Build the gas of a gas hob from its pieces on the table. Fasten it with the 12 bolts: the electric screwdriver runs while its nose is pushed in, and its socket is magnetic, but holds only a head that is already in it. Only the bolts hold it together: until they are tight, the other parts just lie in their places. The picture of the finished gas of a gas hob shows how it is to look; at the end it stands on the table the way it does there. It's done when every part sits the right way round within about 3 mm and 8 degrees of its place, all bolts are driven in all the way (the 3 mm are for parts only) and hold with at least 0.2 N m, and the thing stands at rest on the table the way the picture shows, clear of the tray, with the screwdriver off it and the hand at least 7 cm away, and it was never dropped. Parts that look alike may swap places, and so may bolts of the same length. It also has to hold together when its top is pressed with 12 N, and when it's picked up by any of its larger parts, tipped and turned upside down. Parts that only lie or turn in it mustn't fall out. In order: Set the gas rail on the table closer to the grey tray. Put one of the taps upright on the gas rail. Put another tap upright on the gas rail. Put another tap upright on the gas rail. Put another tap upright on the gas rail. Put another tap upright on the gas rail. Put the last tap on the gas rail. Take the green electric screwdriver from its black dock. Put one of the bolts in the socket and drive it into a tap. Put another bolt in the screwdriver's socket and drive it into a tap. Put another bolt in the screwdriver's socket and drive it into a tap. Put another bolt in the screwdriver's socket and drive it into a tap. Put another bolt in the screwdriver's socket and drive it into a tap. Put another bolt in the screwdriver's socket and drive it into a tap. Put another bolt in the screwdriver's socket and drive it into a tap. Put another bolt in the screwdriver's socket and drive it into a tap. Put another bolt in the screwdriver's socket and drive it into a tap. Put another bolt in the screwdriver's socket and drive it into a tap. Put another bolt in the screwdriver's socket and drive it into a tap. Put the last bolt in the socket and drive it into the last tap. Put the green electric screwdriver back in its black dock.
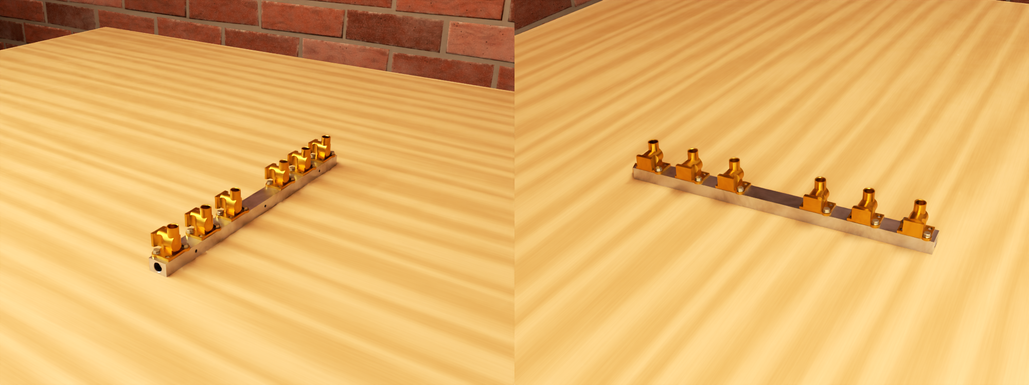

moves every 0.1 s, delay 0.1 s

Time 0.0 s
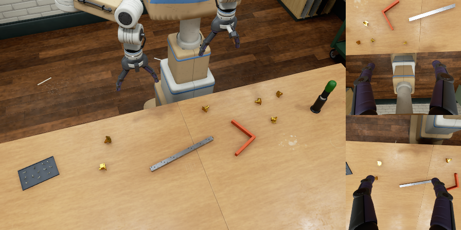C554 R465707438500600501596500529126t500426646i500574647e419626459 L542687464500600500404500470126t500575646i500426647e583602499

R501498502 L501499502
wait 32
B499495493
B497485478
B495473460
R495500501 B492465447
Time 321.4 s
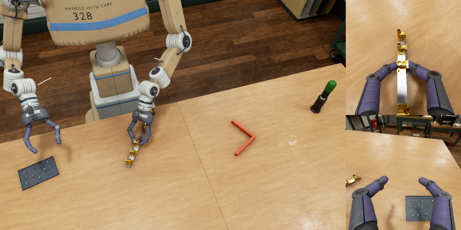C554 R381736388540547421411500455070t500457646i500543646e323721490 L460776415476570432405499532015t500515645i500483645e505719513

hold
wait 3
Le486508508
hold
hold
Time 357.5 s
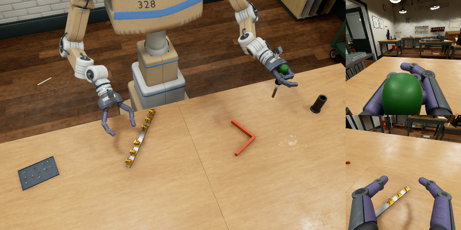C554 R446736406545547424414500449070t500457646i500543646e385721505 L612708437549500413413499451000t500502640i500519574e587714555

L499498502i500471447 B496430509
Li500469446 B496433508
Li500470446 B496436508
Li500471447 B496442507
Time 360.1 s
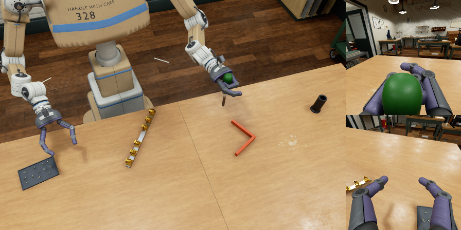C554 R396736387549547426416500445070t500457646i500543646e328722482 L560708427553500415415499447000t500502640i500519574e526715542

R500511501e507515501 Le504509497
R500513501e507518501 L500497501i500471445e504511497
R499515501e507520501 Le505513497
R499517501e507522501 Li500473446e506514496
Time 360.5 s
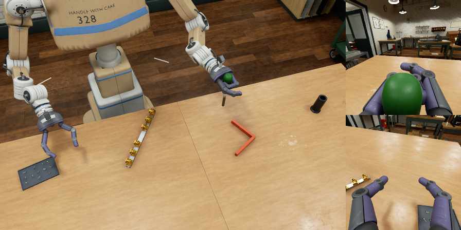C554 R397741387549547426416500445070t500457646i500543646e330728483 L560708427553500415415499447000t500502640i500519574e527719542

R499519501e507523501 Li500469446e506515495
R500520501e507525501 Li500470446e507516495
R500520501e506525500 Li500471447e507516494
R500521501e506525500 Le507517494
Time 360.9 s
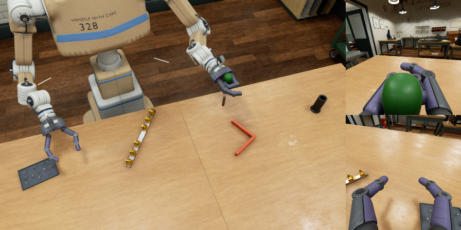C554 R396749387549547426417500445070t500457646i500543646e333737484 L560708427553500415415499447000t500502640i500519574e530725540

R499520500e506524500 Li500469447e506516493
R499521501e506524500 Li500470447e506515493
R499519501e506522500 Li500471447e506514493
R499517501e505520500 Le506512494
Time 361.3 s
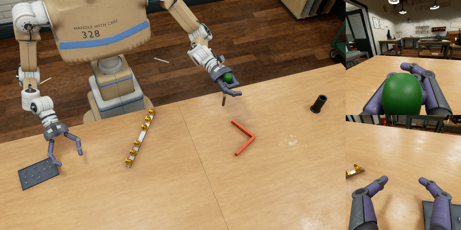C554 R397759387549547426417500445070t500457646i500543646e335748485 L560708427553500415415499447000t500502640i500519574e532732538

R500515501e505518500 L499498501i500471445e505511494
R500513501e505516500 L499499501e504510495
R499510500e505513500 Li500473446
R499507500 Li500469446
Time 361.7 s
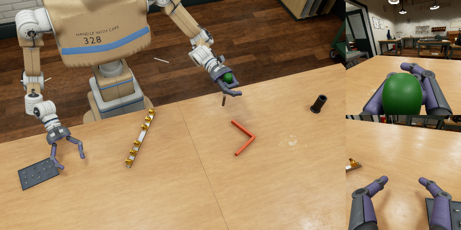C554 R397765387549547426417500445070t500457646i500543646e337755486 L560708427553500415415499447000t500502640i500519574e534737536

R499503501e505506500 Li500470446
Li500471447
hold
Li500471444
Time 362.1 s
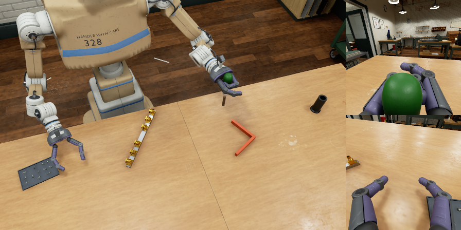C554 R397768387549547426416500445070t500457646i500543646e338758486 L560708427553500415415499447000t500502640i500519574e535739535

Li500472444
Li500473445
hold
Rt500499500 Li500470446
Rt500493502i500506502 Li500472445
Rt500484503i500517503 Li500473446
Rt500476501i500524501 Li500469446
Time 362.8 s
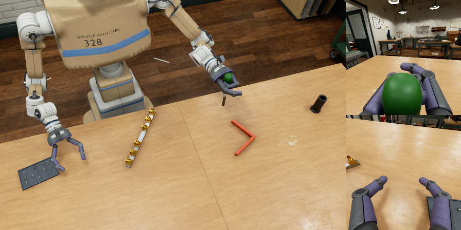C554 R397768387549547426416500445077t500453647i500546647e338758486 L560708427553500415415499447000t500502640i500519574e535739535

Rt500478499i500525498 Li500470446
Rt500484498 Li500471447
Rt500492498
Rt500496499 Li500471444
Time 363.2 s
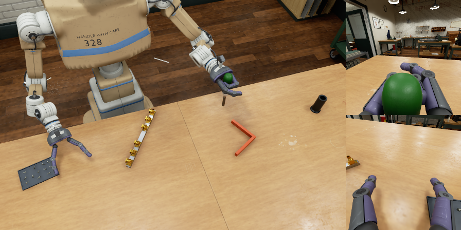C554 R397768387549547426416500445126t500427647i500572647e338758486 L560708427553500415415499447000t500502640i500519574e535739535

Rt500499499i500501500 Li500472444
Li500473445
hold
Li500470446
hold
Li500471447
hold
Li500469447
Li500470447
Li500471448
hold
Li500471445
hold
Li500473446
Li500469446
Li500470446
Li500471447
hold
Li500471444
Li500472444
Li500473445
hold
Li500470446
hold
Li500471447
hold
Li500469447
Li500470447
Li500471448
hold
Li500471445
hold
L498498500i500473446
R498497500497495502500 L492499498502501499500i500469446
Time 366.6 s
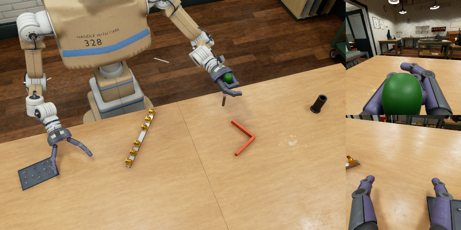C554 R397768387549547426416500445126t500426646i500574646e338758486 L560708427553500415415499447000t500502640i500519574e535739535

R495495500494488504500 L484500495504503497500i500470446
R491491500489478507500 L472500490506506495500i500471447
R488488500485469510500 L462501485509509493500e498498487
R487486499481462512500 L454502481511511491500i500471444
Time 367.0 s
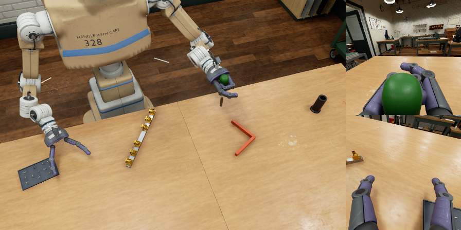C554 R395766387557544431427490433126t500426646i500574647e331755482 L554709424550501413413505451000t500502640i500519574e534739534

R486485499478459513500 L450502480512512489500i500472444
R485484500475461513500 L448504482511512489500i500473445e495496481
R485483501471463512500 L447505485511512489500
R486483501468466511500 L448506489510513490500i500470446
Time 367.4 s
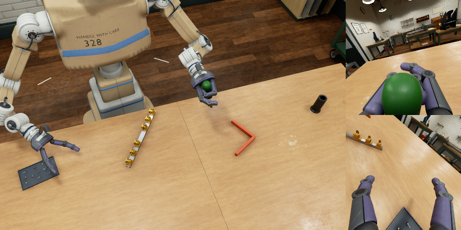C554 R391761387580540456474456414126t500426646i500574647e315742468 L534711416536508407409525467000t500502640i500519574e532738526

R486484501465467510500 L447507491510514490500e493499485
R486485501464469509500 L448508492509514490500i500471447
R486486501462470508500 L447509493509514489500
R486487501460472507500 L446511497508516489500i500469447
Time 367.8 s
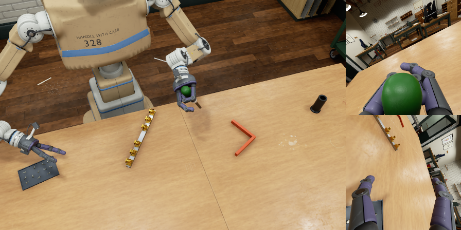C554 R385755388590537477518420443126t500426646i500574647e309728457 L513714412521516404410541487000t500502640i500519574e529737520

R487488501460474506500 L448512501508516489500i500470447e488503490
R487489502459475505500 L448514503507516489500i500471448
R488491502459476505500 L449513503506516490500
R488494502459476505500 L449514505506517490500i500471444
